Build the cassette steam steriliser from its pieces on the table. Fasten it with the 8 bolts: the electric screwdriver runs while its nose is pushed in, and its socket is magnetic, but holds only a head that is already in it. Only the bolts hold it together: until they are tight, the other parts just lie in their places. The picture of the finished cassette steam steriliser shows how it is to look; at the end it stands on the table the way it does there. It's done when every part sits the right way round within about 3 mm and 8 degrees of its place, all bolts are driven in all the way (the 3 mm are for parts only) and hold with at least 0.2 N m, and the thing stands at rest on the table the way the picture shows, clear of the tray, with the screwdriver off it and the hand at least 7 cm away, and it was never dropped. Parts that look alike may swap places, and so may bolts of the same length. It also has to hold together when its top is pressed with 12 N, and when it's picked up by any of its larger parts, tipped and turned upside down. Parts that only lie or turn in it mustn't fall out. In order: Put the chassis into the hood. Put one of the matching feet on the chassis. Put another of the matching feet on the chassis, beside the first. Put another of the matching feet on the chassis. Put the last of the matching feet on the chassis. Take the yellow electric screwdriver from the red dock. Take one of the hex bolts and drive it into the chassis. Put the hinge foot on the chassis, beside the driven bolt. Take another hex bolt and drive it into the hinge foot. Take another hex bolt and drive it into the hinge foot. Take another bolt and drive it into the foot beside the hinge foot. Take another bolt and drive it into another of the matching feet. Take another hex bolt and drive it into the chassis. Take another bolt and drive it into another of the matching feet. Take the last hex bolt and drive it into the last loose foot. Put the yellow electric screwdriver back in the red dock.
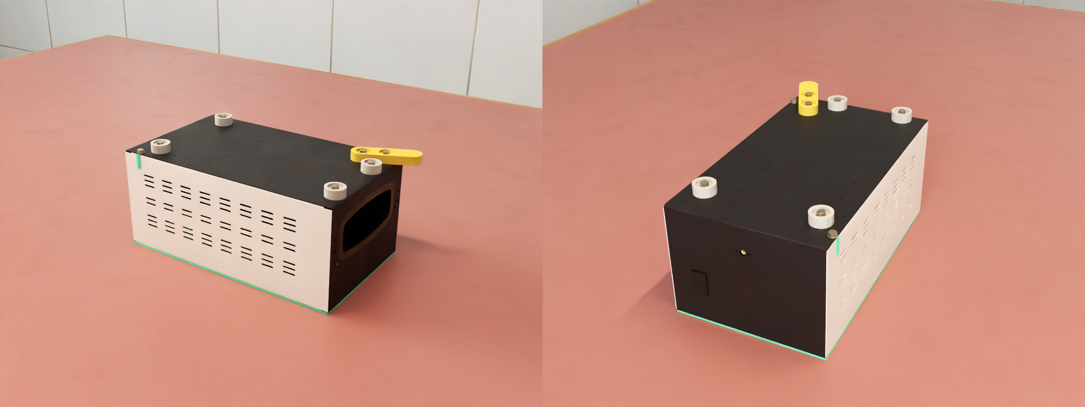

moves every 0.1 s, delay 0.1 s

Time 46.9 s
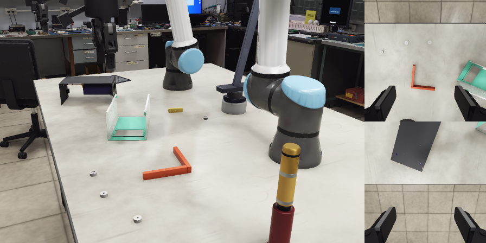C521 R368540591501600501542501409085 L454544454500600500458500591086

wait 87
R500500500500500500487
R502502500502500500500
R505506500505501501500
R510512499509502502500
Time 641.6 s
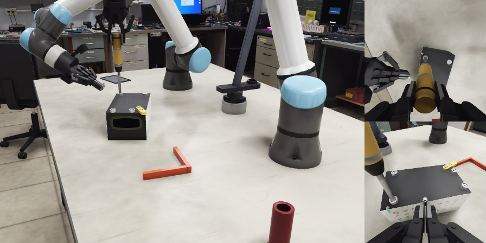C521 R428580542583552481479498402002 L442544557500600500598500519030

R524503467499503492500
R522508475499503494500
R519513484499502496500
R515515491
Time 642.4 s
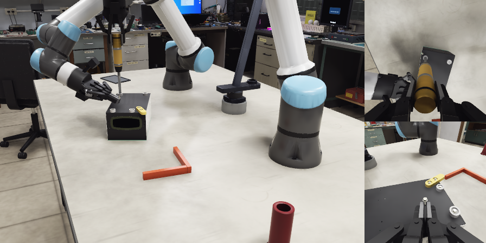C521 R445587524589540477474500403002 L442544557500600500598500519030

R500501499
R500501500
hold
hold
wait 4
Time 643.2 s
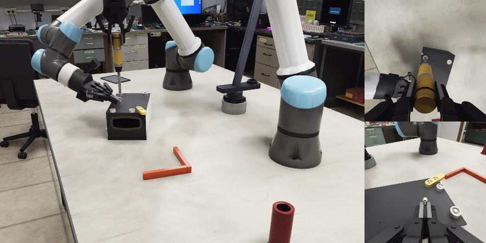C521 R445588524588540476474500403002 L442544557500600500598500519030

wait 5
R500501500
R500503500
R500504500
R500504500 L500499500
L500496500
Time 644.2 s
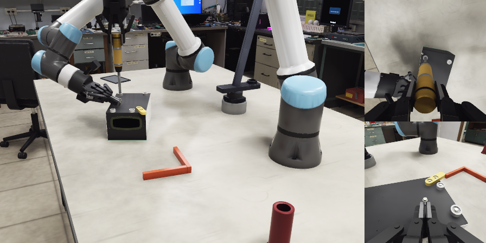C521 R445589524588540476474500403002 L442544557500600500598500519030

L500491500
L500483499
L500477496
L501474491
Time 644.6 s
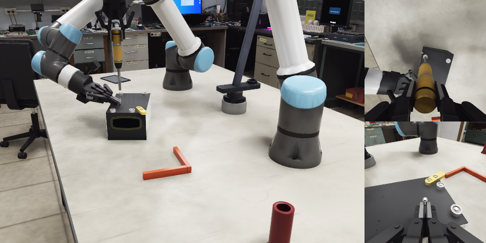C521 R445589524589540476474500403002 L443541557500600500598500519030

L503472483500501500500
L504474473500502500500
R500499500 L506480464500502500500
R500498500 L507487458500502500500
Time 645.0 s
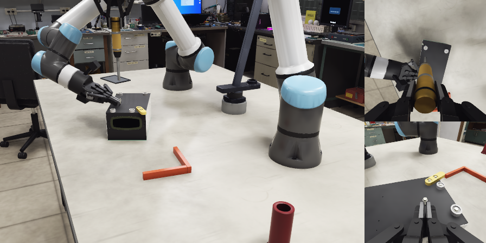C521 R445589524589540476474500403002 L444529547500600500599500517030

R500496500 L508497455500502500500
R500497500 L508505459500502500500
R500498500 L507511467499502500500
L505514476499502500500
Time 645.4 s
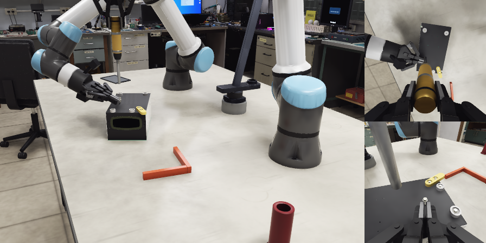C521 R445588524588540476474500403002 L447528529500600501599500514030

L503514485
L502511492
L501507497
L500503500
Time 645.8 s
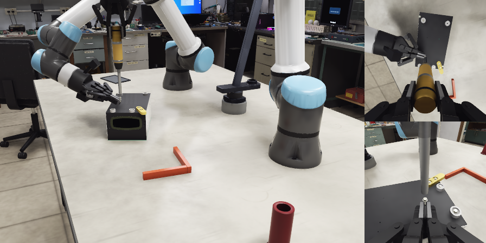C521 R445588524588540476474500403002 L449534523500600500599500513030

hold
hold
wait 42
L500500500
L499501500
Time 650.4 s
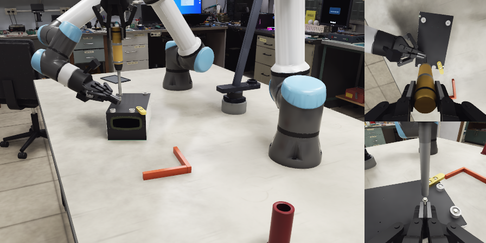C521 R445588524588540476474500403002 L449535523500600500599500513030

L499502500
L500504500
L500505500500499500500
L500504500500495500500
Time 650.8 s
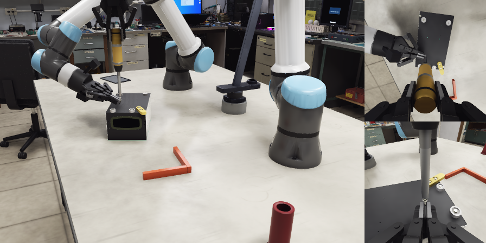C521 R445588524588540476474500403002 L449536523500600500599500513030

L500502500500490500500
R500499500 L500501500500482500500
L500500500500476500500
L500500500500473500500
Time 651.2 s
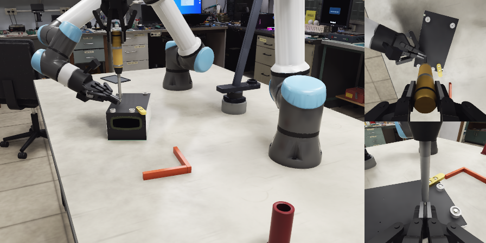C521 R445588524588540476474500403002 L448538523500600500596500528030

L500500500500473500500
L500500500500472500500
L500501500500472500500
L500501500500473500500
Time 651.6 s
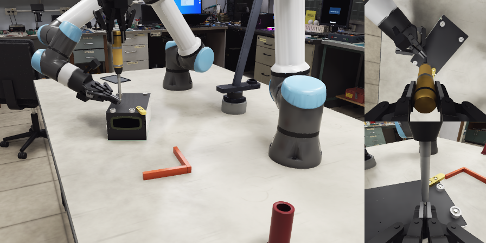C521 R445588524588540477474500403002 L448538523500600500577500564030

L500500500500473500500
L500500500500473500500
L500500500500473500500
L500500500500478500500
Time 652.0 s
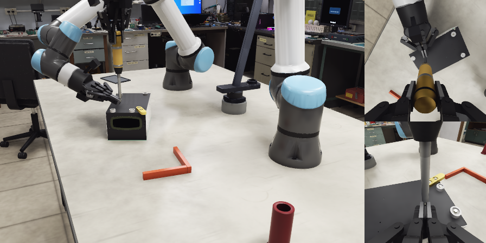C521 R445588524588541477474500403002 L448538524500600500544500590030

L500500500500484500500
L500500500500492500500
hold
L500500500500503500500
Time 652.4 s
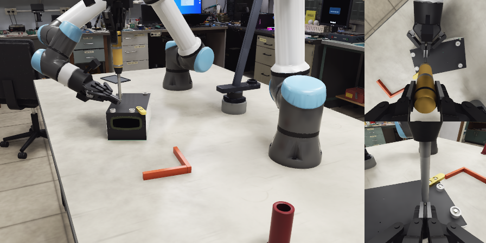C521 R445588524588540477474500403002 L448538524500600500521500598030

L500500500500506500500
L500500500500505500500
hold
hold
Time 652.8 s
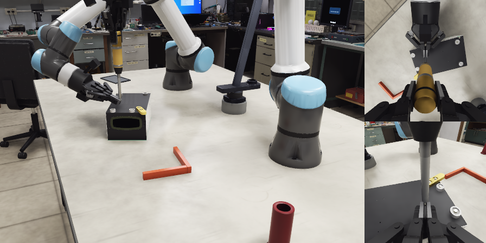C521 R445588524588540476474500403002 L448538524500600500526500596030

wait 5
R500500500500500500514
R500500500500500500504
hold
hold
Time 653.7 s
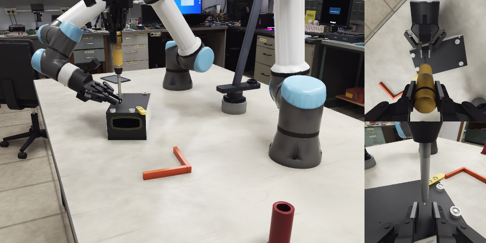C521 R445588524588541476474500403013 L448538524500600500527500596030

hold
hold
hold
hold
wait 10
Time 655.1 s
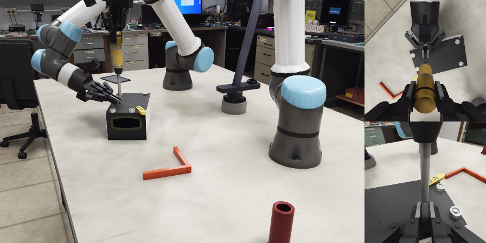C521 R445588524588540476474500403010 L448538524500600500527500596030

L500497500
L500495500
L501492501
L502488503
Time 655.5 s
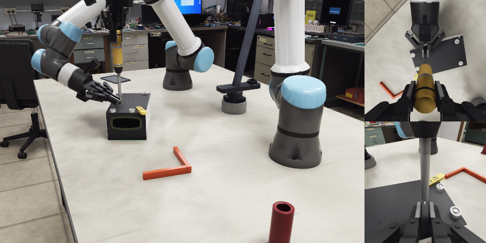C521 R445588524588540476474500403010 L448537524500600500527500596030

L504484509
L508483516
L512484524
L516487531
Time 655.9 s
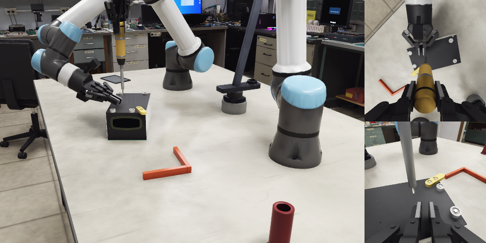C521 R445588524588540476474500403010 L451530529499600500527500596030

L519493537
L521499541
L521506540
L518511534
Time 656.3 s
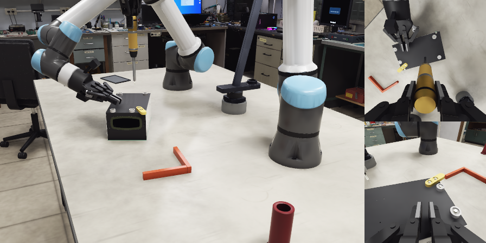C521 R445588524588540476474500403010 L460529545499600499527501596030

L514516527
L510518520
L506516512
L503512506
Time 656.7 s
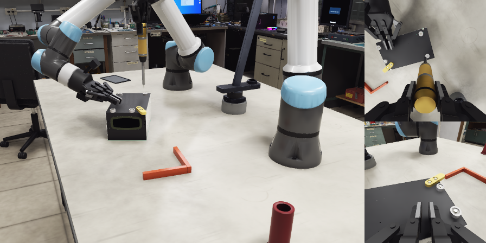C521 R445588524588540476474500403010 L465536556500600500527501596030

L501508502
L500504500
hold
hold
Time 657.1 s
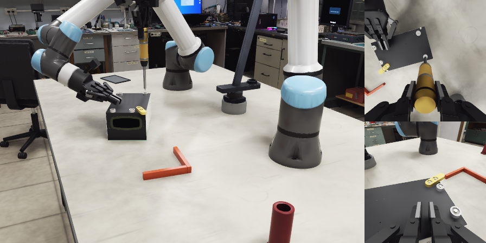C521 R445588524588540476474500403010 L466539557500600500527500596030

hold
hold
hold
hold
L500500500
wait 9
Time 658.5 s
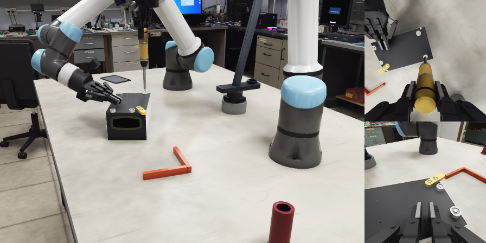C521 R445588524588540476474500403010 L466539557500600500527500596030

hold
hold
L500501500
L500502500
L500503500
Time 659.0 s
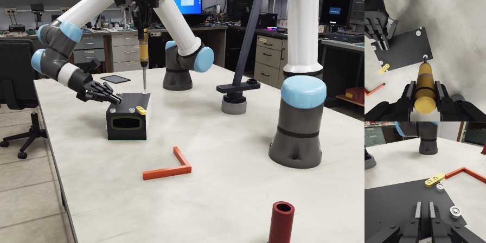C521 R445588524588540476474500403010 L466540557500600500527500596030

L500503500
L500503500
L500502500
L500501500
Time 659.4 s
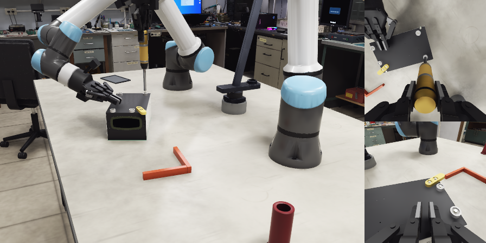C521 R445588524588540476474500403010 L466541557500600500527500596030

hold
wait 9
L501500500
L501501500
L501501500
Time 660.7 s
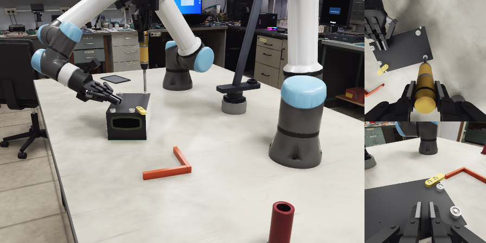C521 R445588524588540476474500403010 L466542557500600500527500596030

L500501500
L500501500
L500502500
hold
